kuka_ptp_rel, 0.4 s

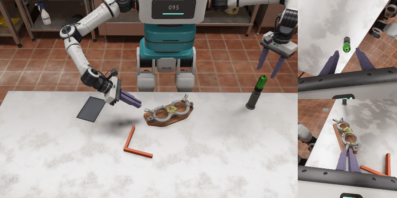R joints 52 58 -60 91 -63 65 -72, 475 -171 95, 2 76 -65, 100 -3 0, 8. L joints 131 71 -120 102 -76 98 -24, 413 406 241, -1 2 -100, -80 -60 -1, 60. Torso joints 325. Base. Camera 1245 -138 984, -67 2 -74, 2 100 0

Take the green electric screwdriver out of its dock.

R: GRIP(8.8)
L: PTP_REL {A1 -2.92, A2 0.68, A3 -0.59, A4 0.55, A5 -1.44, A6 -3.29, A7 -0.70}
